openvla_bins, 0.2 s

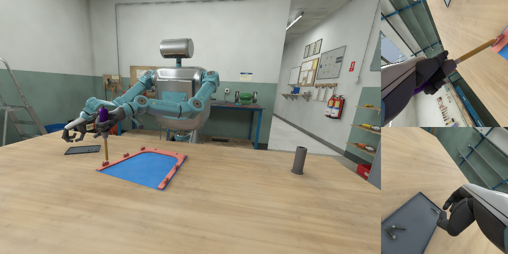R -606 82 902, -2 99 15, -91 4 -42, 0, tips 18 37 106, 19 58 108, 6 44 74. L -350 19 646, -9 56 -82, 100 2 -10, 0, tips 66 -95 79, 21 -30 75, 5 -27 62. Base. Camera 353, 4 -97 -24

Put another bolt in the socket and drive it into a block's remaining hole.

128 128 128 128 128 128 1 128 128 128 128 128 128 128 128 128 128 126 127 128 128 128 1 128 128 128 128 128 128 128 128 128 128 128 128
